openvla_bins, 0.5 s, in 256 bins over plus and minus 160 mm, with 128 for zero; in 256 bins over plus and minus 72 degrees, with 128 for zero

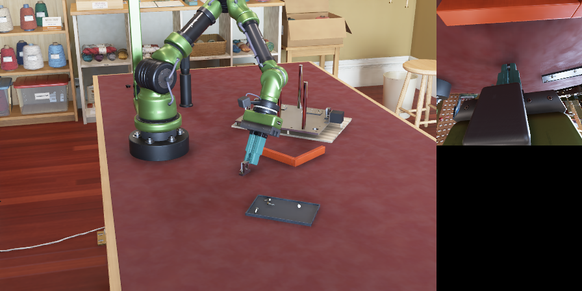R 86 36 1497, -27 96 -3, 80 21 -56, 6. Camera 617, -1 -93 -37

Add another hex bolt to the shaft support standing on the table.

128 132 128 128 128 128 10
